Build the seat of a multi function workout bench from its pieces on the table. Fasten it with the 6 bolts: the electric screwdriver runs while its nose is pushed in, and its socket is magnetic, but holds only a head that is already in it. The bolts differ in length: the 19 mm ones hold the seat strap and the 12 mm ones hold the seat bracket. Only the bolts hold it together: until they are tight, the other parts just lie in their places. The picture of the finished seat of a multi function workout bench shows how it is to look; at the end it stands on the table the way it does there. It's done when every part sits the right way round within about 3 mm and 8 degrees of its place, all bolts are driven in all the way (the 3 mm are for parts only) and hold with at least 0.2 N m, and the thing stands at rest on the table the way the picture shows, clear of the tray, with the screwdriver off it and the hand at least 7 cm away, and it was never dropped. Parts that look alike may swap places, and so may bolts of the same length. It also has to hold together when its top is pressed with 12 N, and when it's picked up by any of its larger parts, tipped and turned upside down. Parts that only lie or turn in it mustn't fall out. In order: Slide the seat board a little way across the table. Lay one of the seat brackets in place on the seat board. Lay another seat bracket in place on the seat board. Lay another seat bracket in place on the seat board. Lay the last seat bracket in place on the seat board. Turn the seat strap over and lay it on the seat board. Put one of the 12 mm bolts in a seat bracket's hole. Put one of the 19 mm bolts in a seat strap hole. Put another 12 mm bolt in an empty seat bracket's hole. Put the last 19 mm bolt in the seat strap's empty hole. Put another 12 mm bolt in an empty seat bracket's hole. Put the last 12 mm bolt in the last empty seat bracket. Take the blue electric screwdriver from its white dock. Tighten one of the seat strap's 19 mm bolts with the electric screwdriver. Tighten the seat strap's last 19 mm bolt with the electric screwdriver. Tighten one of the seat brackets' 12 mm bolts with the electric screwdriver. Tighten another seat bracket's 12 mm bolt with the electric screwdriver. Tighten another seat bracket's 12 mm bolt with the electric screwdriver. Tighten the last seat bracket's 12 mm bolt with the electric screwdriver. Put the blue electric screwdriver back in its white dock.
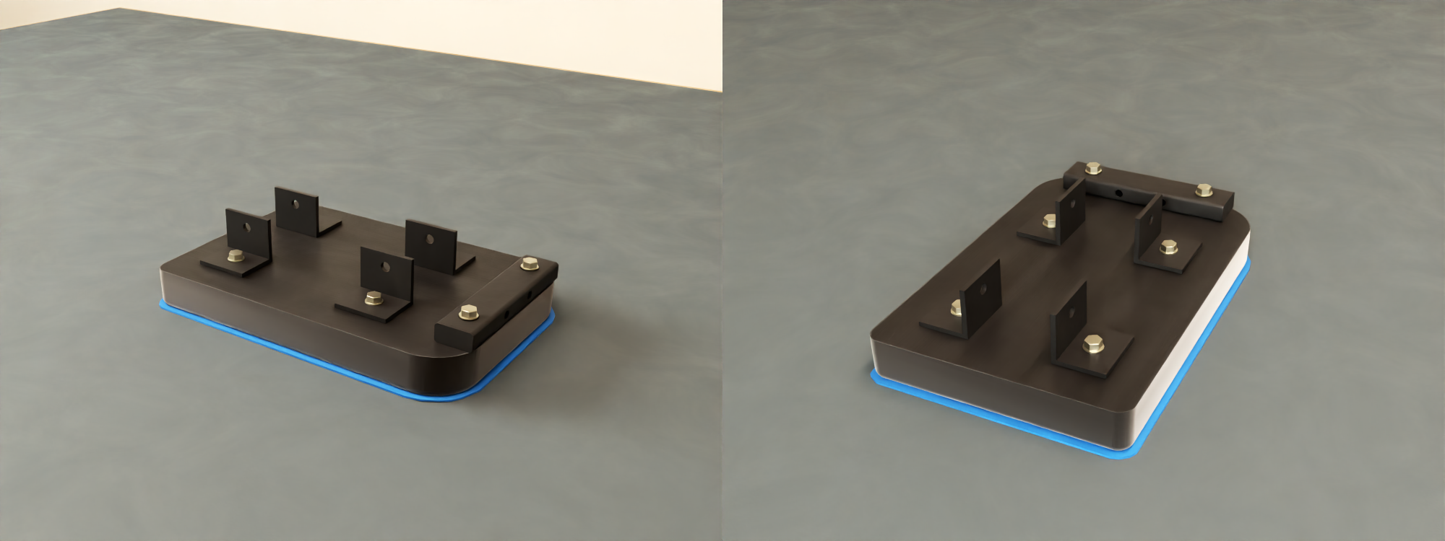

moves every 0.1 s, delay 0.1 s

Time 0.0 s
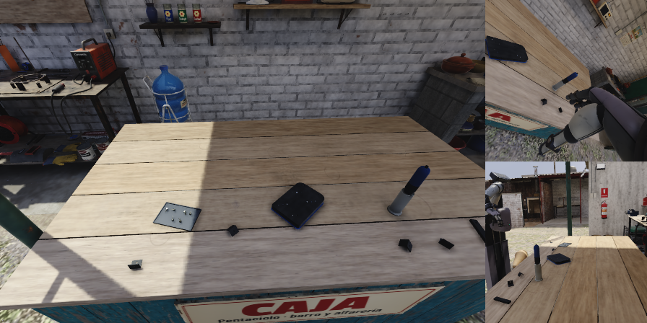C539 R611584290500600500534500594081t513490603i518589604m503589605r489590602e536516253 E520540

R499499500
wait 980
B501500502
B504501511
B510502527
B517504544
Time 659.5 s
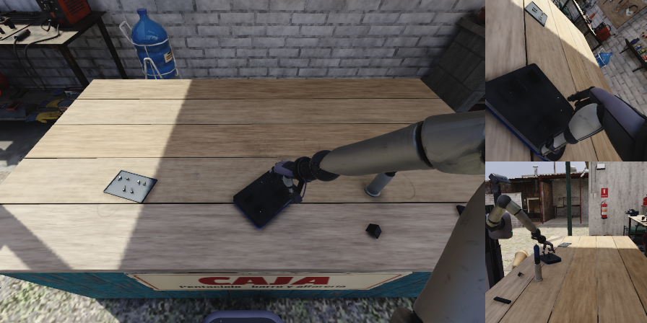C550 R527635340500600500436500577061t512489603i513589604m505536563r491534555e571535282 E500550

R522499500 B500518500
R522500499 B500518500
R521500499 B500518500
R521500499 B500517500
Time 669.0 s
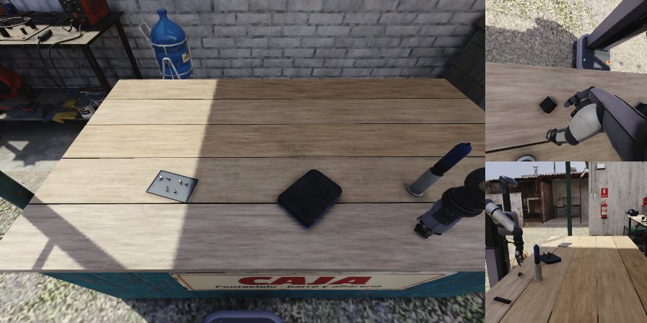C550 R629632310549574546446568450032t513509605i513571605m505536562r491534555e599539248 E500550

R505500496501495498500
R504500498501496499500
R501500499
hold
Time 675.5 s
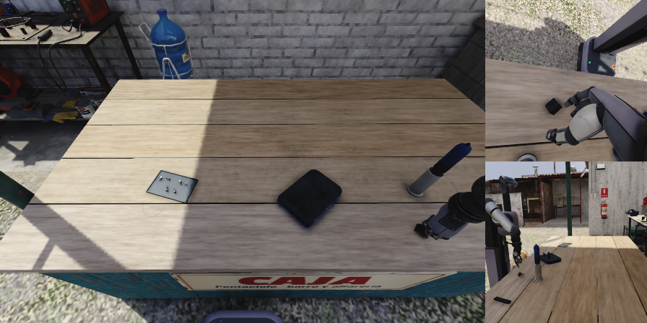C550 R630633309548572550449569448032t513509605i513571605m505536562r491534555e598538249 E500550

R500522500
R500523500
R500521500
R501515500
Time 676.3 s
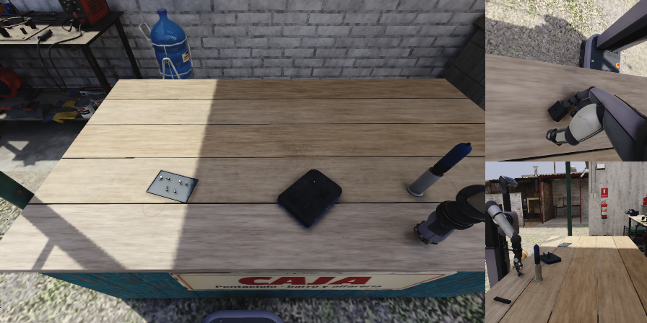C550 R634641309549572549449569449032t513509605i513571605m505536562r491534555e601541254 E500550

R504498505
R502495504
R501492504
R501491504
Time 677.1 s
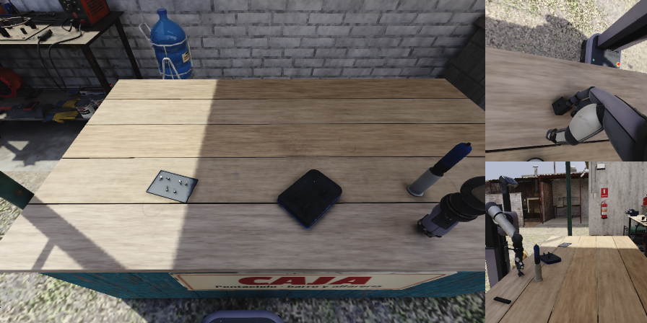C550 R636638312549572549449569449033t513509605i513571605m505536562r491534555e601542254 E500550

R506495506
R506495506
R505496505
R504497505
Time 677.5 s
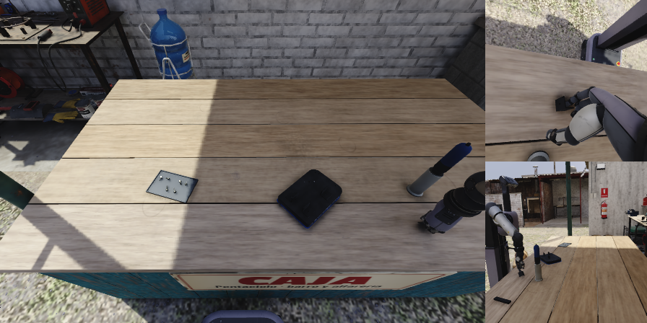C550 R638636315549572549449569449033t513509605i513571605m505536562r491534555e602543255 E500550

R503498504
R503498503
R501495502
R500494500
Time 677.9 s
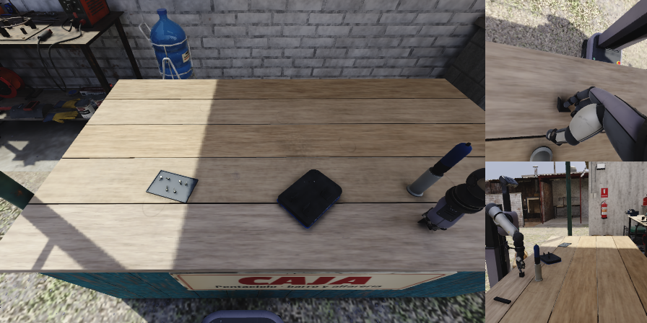C550 R640636316549572549449569449033t513509605i513571605m505536562r491534555e602544255 E500550

R499494500
hold
hold
hold
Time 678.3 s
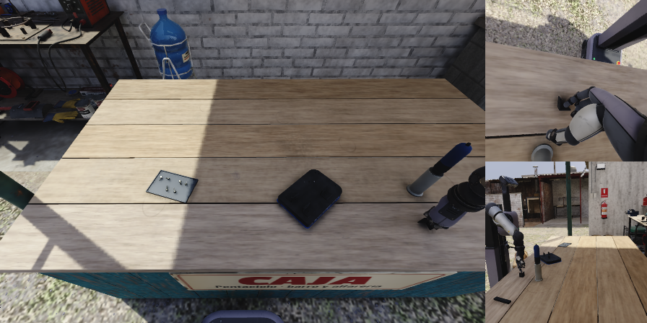C550 R640634316549572549449569449033t513509605i513571605m505536562r491534555e602543255 E500550

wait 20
R499497499
R499491499
R499484499
R499481500
R499482500
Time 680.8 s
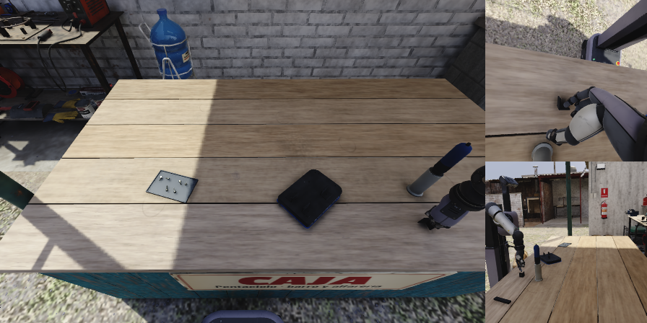C550 R640631316549572549449569449033t513509605i513571605m505536562r491534555e601541254 E500550

hold
hold
hold
hold
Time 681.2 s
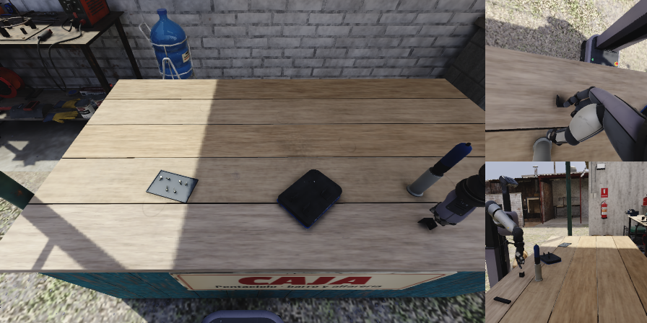C550 R640628316549572549449569449033t513509605i513571605m505536562r491534555e600540253 E500550

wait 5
Rt500499500m500500501
Rt500496500i501505500m500501506
Rt500490500i504512500m499508525
Rt501488500i505513500m499531539
Rt500486499i505512499m500549534
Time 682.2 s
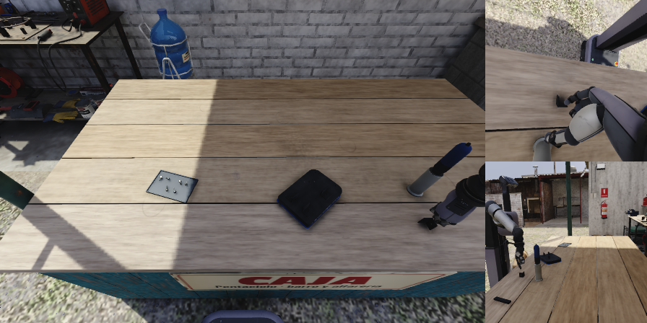C550 R640628316549572549449569449051t513500605i516582606m504545589r491534555e600540253 E500550

Rt500490498i504505499m501543516
Ri502503499
Ri501502499m501510499
hold
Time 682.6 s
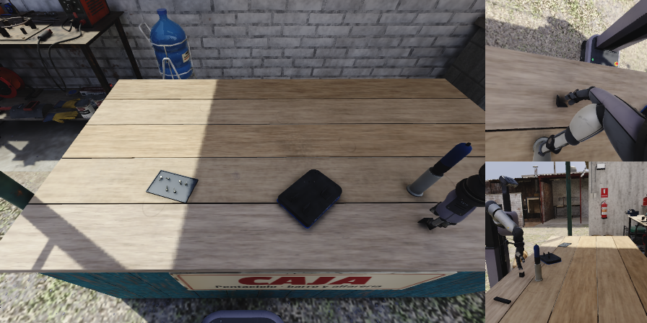C550 R640628316549572549449569449081t513490603i520588604m505587605r491534555e600540253 E500550

Rt500499500
hold
hold
hold
hold
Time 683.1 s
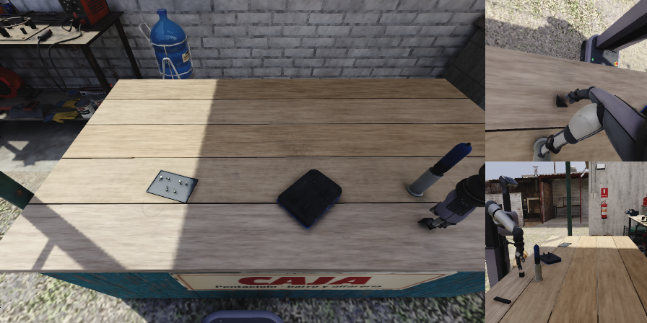C550 R640628316549572549449569449081t513489603i520589604m505590605r491534555e600540253 E500550

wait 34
Rt500503501i500495501m500496500
R498498500503507500500t500511501i500484501m500488500
R497498501506516501500t500512501i500484501m500487500
R495497501509527501500t500513500i500487500m500488500
R494497501511534501500t500511500i500487500m500488500
R494497502512539502500t500512500i500487500m500488500
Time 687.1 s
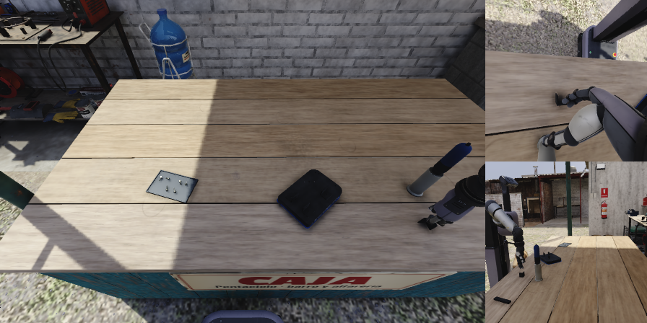C550 R640627316555570545442571461060t513502605i520572605m505576605r491534555e599538253 E500550

R494497503512540502500t500513500i500488500m500488500
R495498503512541504500t500511500i500495500m500488500
R495499503512540506500t500510500i500496500m500495500
R496500502514539508500t500503500i500497500m500495500
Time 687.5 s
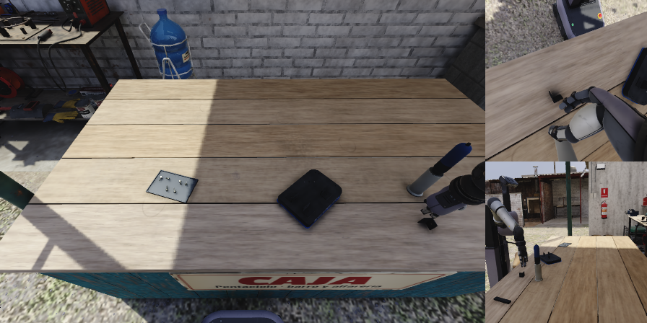C550 R638627316571567523431572505029t513518605i520558605m505560605r491534555e594533258 E500550

R497501501516538510500t500504500m500497500
R498502501519536510500t500503499
R498502501521535510500t501508498i500496499m500496499r500500498
R498503501523534508500t501508498m500496499
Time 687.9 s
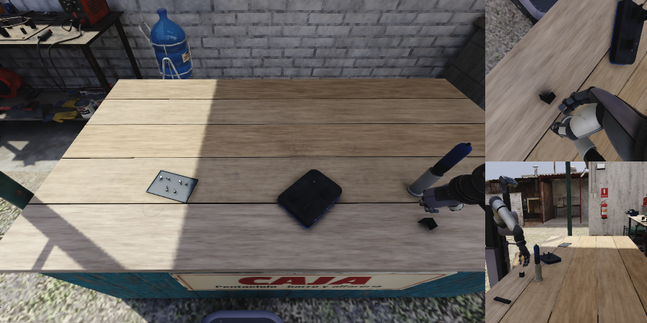C550 R638627316570572505435560547020t513523604i520555605m505556605r491534555e594532258 E500550

R498504501525533507500t500499500i500501500m500500501r500500501
R498504500527532505500t499496501m500502501
R498505499527532503500r500500501
R497504499526530500500
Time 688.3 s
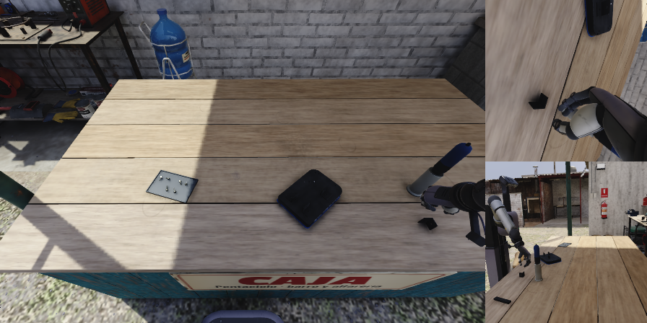C550 R637629317565576501456537582018t513524604i520555605m505555605r491534556e594531256 E500550

R497504500524527498500
R497503500520523497500
R498503499516518496500
R499502499512514496500
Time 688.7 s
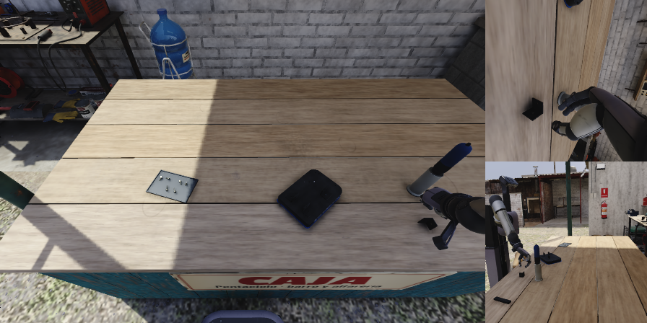C550 R637631317566575501484513598020t513523604i520555605m505556606r491534555e592531259 E500550

R499502500509510497500
R498501500506508498500
R498500500505505498500
R498500500503504498500
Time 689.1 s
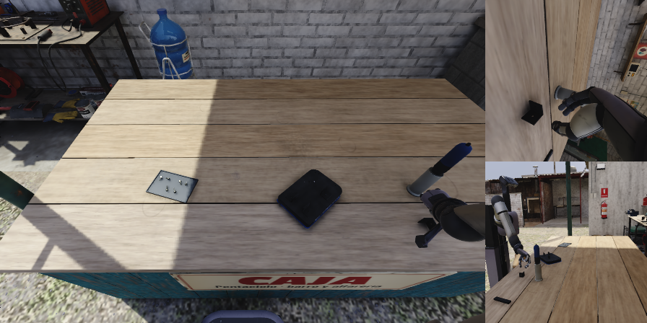C550 R637631316569573500497503600020t513523604i520555605m505556606r491534555e592532262 E500550

R499500500502503499500
hold
R499499500501501500500
hold
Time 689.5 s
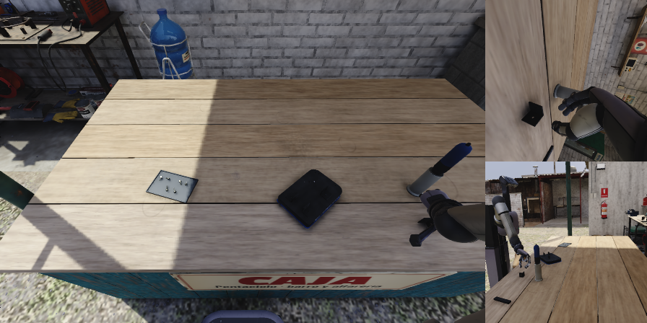C550 R637632316569572500500501600020t513523604i520555605m505556606r491534555e592532263 E500550

hold
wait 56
R499502499
R497510499e507509500
R496519498
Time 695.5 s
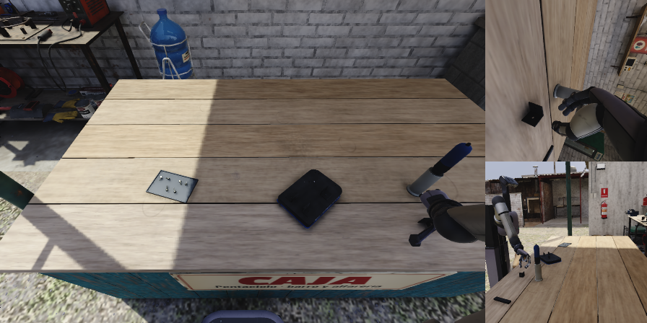C550 R637632316569572500500500600020t513523604i520555605m505556606r491534555e592532262 E500550

R497525499
R498525499
R499523499
R499519498
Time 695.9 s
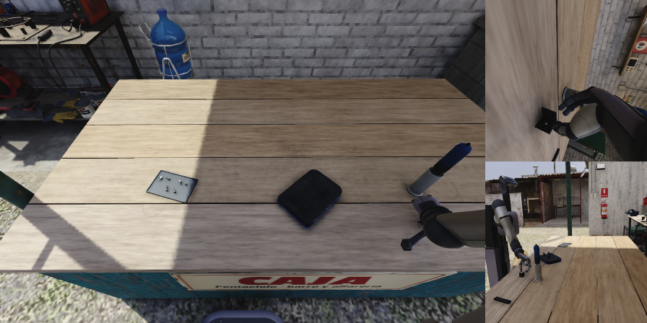C550 R634642317569572500499500600020t513523604i520555605m505556606r491534555e594540264 E500550

R499512499
hold
hold
hold
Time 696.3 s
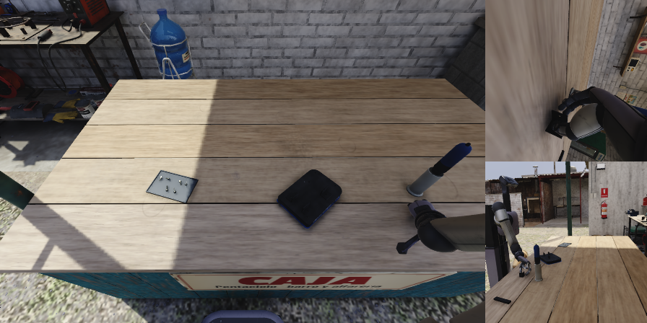C550 R634647317569572501499500600020t513523604i520555605m505556605r491534555e596545265 E500550

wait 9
Rm500499499
Rt500504500i500496500m500494499
Rm500495500
Rt500504500i500496500m500496500
Rt500504500i500496500m500496500
Ri500496500m500495500
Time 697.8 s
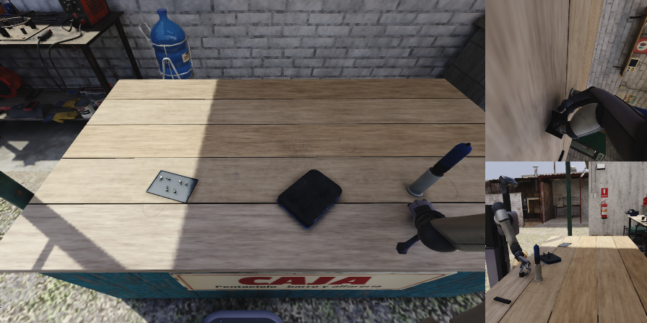C550 R634647317569572501499500600011t513527604i520551605m505550605r491534555e596545265 E500550

Rt500504500i500496500
Rt500504500i500496500m500495500
Rt500504500i500496500m500495500
Rt500504500i500495500
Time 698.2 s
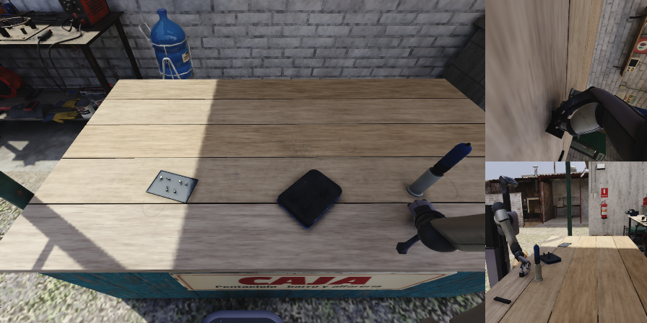C550 R634647317569572501499500600003t513531604i520547605m505545605r491534555e596545265 E500550

Rt500502499i500499499m500499499
Rt501508497i499498498m500497497r500500499
Rt501513495i498496498m499495497r500500497
R500496500500501504500t501513495i499495498m499494497
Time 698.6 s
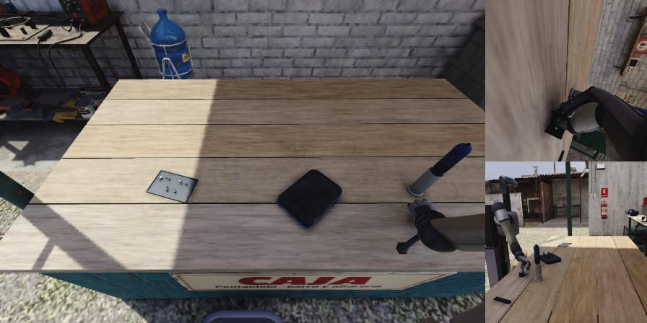C550 R634647317569572501499500600000t513533604i520545605m506544605r491534555e596545265 E500550

R501492500501504510500i499494498r500500498
R503489500501507517500m500493497r500500498
R504490499501510520500r500500498
R504493500502510522500r500500498
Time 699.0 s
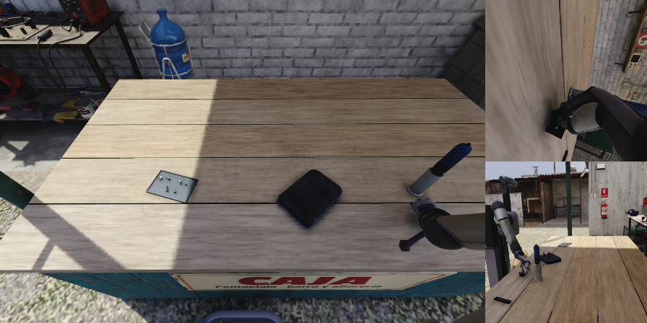C550 R635645317560580498504500600000t513534604i520545605m505544605r492534552e596542262 E500550

R504496500502510522500r500500498
R504497500503510523500r500501498
R504498498503510523500r500501498
R503498498504511523500r500501498
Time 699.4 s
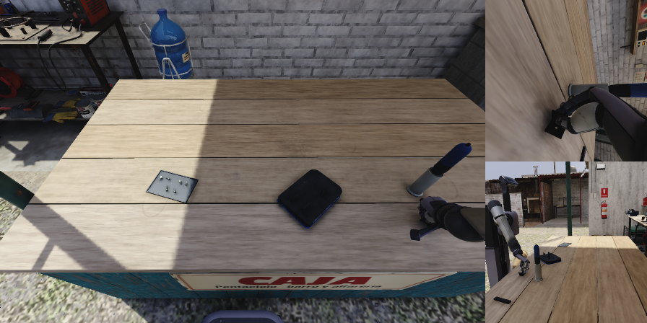C550 R636644316541591494514500599000t513534604i520545605m506543605r491534549e598542258 E500550

R503499498505511522500m499493496
R503499499506511522500r500501499
R503498499507510521500
R503499499507510521500
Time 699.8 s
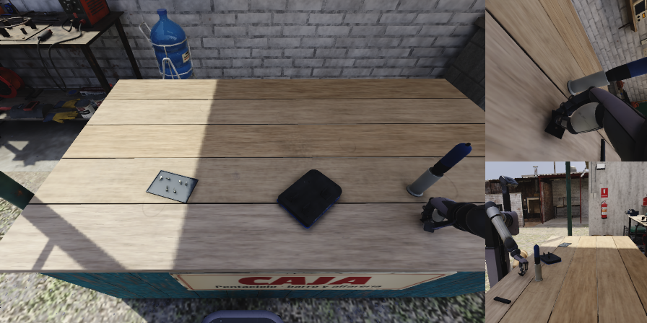C550 R636644316512599497528500596000t513534604i520544605m506543605r491536547e602545251 E500550

R503499499508510521500
R503500499508510521500e509518486
R504500499509510521500
R504500498510510521500
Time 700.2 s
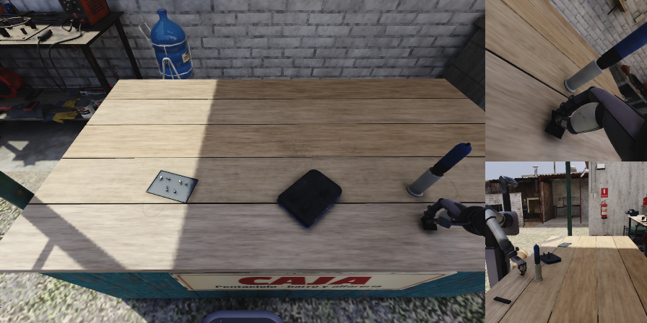C550 R637644316488599505538500592000t513534604i520544605m506543605r491536547e605551246 E500550

R504500498510510520500
R504500498511511520500
R504500498511511519500
R503501498512511519500
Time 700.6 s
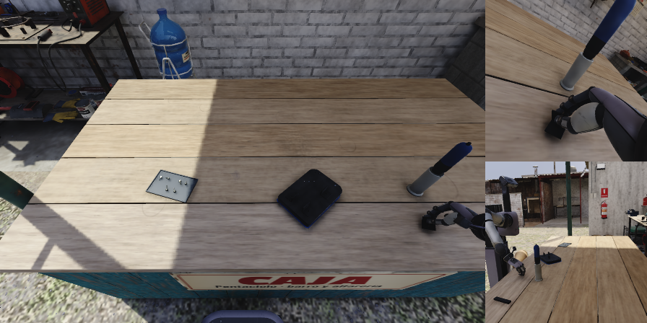C550 R638642315469594517549500587000t513534604i520544605m506543605r491536547e607552243 E500550

R502503498512510519500e504515501
R502505498513510518500
R503508497513509517500e504521501
R502508497510508513500
